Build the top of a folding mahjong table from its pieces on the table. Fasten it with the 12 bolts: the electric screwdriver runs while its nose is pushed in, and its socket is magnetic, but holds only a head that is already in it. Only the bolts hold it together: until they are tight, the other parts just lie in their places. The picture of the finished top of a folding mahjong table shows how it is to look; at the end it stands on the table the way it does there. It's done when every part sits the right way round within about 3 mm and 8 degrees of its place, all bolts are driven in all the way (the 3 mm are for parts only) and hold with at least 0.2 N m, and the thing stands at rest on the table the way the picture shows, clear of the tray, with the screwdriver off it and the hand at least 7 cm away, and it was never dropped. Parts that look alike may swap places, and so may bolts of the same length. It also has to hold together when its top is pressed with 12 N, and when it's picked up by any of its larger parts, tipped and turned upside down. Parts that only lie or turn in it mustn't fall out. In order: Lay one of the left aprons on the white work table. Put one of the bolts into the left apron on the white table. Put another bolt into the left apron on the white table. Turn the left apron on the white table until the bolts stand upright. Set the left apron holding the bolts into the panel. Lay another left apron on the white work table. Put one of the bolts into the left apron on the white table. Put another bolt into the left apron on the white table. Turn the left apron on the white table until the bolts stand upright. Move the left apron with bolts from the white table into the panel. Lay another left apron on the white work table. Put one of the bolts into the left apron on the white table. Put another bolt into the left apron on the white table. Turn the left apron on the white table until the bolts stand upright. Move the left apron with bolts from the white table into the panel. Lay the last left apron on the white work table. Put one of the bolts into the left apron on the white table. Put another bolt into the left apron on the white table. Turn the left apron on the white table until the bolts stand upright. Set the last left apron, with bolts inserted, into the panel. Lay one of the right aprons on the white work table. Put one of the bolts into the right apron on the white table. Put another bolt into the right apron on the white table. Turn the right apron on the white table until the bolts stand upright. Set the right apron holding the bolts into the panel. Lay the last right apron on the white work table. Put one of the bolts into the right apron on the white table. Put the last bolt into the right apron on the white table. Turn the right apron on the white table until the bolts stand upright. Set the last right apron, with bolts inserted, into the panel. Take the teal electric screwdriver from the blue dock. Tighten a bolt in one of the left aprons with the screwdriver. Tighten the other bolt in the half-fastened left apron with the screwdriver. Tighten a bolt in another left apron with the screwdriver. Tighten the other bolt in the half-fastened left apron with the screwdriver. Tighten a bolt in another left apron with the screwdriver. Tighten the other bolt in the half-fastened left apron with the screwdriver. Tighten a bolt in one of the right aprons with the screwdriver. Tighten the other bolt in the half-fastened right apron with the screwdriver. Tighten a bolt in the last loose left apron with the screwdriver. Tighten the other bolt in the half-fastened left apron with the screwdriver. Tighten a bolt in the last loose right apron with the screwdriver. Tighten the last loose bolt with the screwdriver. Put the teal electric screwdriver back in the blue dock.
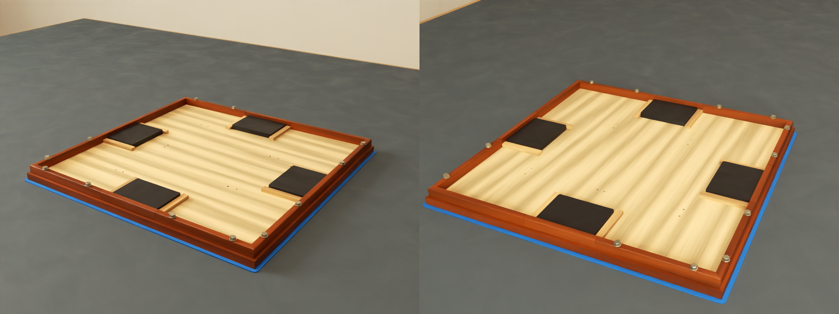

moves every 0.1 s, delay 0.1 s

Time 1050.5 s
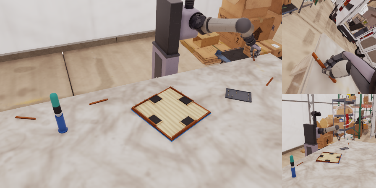C537 R706716656499600501600501494002t513532605i520547605m505546605r491536548e648634600

hold
Rt501509497m500496498
hold
hold
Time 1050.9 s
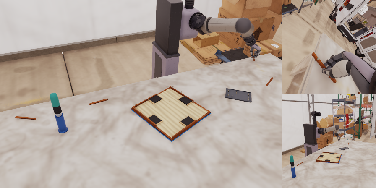C537 R706716656499600501600501494002t513532605i520547605m505546605r491536548e648634600

hold
hold
hold
hold
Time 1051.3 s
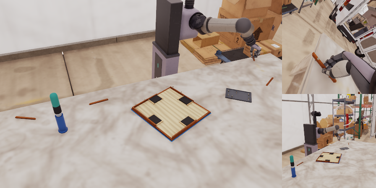C537 R706716656499600501600501494002t513532605i520548605m505546605r491536548e648634600

hold
hold
hold
hold
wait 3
